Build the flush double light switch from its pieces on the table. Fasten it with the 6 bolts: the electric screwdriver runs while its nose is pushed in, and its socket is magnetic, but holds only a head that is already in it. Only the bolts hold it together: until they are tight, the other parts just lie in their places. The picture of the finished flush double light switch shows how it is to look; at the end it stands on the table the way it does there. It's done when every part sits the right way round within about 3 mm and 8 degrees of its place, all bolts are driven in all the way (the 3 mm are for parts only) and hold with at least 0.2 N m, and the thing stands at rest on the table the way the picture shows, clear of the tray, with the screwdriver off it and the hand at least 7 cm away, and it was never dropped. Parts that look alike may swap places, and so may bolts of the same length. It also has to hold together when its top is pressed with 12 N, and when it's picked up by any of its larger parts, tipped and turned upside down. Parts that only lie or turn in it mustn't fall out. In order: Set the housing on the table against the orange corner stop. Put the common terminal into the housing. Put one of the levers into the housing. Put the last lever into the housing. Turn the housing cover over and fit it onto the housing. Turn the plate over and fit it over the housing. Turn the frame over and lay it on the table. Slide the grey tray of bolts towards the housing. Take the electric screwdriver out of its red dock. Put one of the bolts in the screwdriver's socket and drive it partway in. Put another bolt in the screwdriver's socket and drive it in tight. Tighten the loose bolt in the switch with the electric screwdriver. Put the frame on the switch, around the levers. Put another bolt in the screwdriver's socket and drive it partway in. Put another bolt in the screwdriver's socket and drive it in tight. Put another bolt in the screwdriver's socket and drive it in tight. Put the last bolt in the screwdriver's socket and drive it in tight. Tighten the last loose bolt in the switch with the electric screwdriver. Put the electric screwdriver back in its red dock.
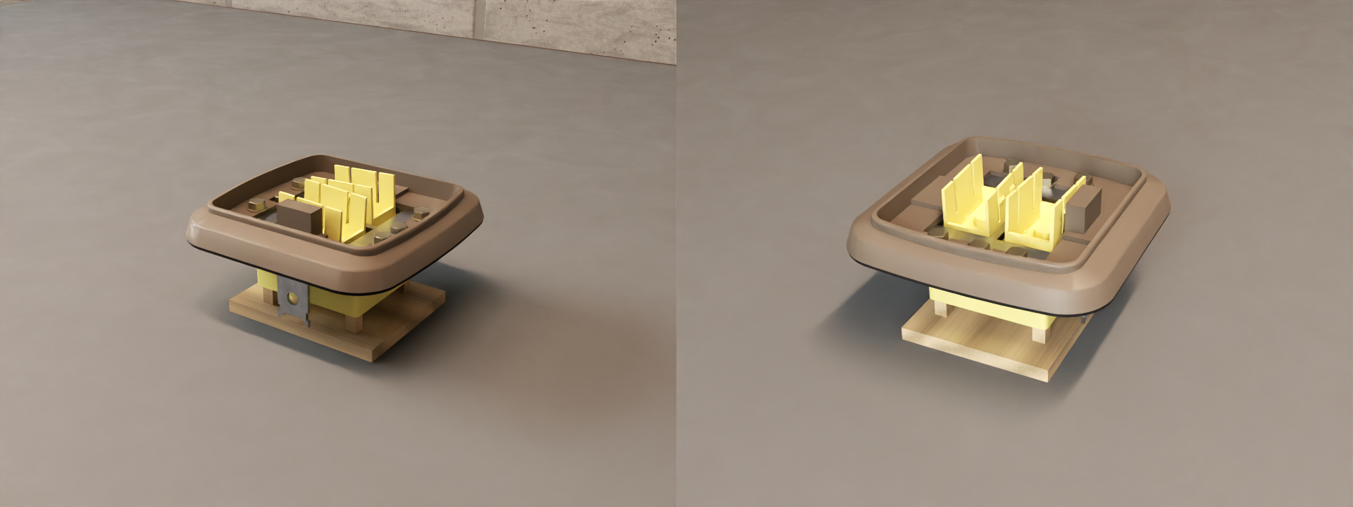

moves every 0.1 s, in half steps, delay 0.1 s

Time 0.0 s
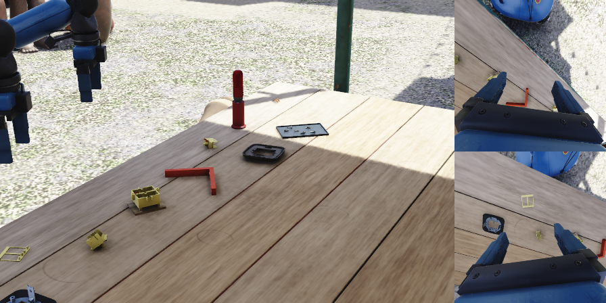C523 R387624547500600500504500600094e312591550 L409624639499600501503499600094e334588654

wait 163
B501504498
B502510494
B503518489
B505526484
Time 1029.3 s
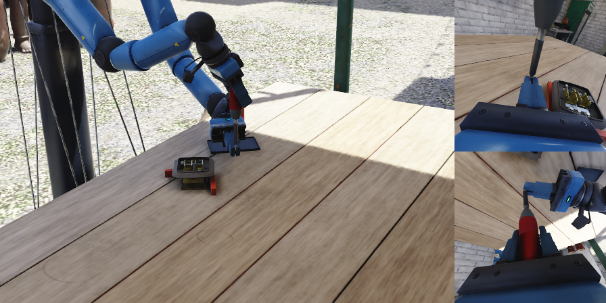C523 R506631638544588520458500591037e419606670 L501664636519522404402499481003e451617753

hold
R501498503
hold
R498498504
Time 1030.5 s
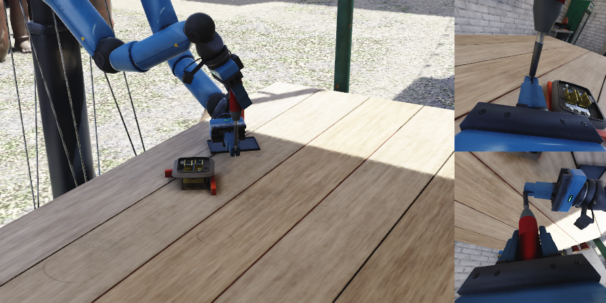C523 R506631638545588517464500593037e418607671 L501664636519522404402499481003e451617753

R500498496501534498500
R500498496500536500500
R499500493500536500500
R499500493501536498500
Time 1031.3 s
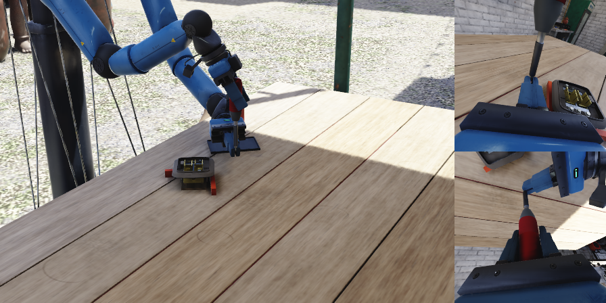C523 R506631635548587491516501599037e415612678 L501665636519522404402499481003e451617753

R498500495500536500500
R496500494500536500500
R496498494501536498500
R494498493501534498500
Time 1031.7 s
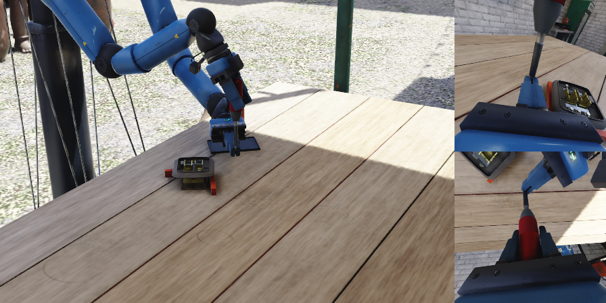C523 R506632634544587478543501590037e416613681 L501664636519522404402499481003e451617753

R495498496500532500500
R497498497500526500500
R498498499500518500500
R497498501500510500500
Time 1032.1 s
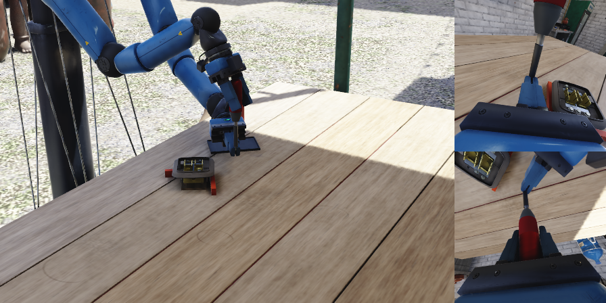C523 R505632632538587468563501577037e417613682 L501664636519522404402499481002e451617753

hold
hold
R499498502503498499500
hold
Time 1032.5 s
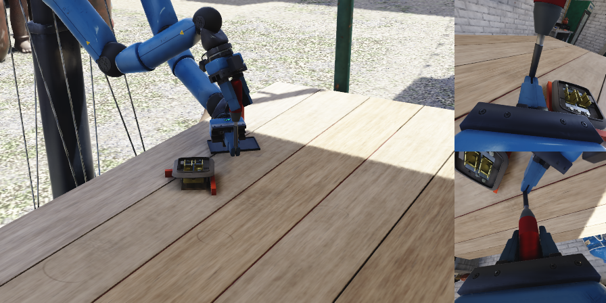C523 R505632632536587466567501574037e418613683 L501664636519522404402499481002e451617753

hold
hold
hold
hold
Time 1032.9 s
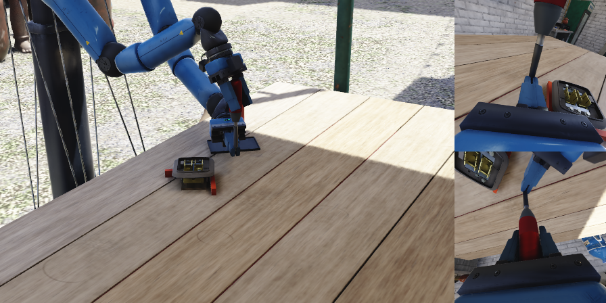C523 R505632632537587467566500575037e418613683 L501664636519522404402499481002e451617753

hold
hold
hold
hold
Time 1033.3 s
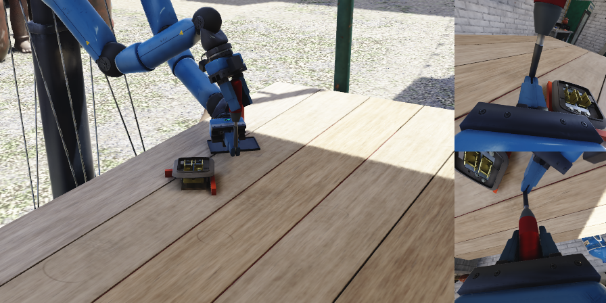C523 R505632632537587467566501575037e418613683 L501664636519522404402499481002e451617753

hold
hold
hold
hold
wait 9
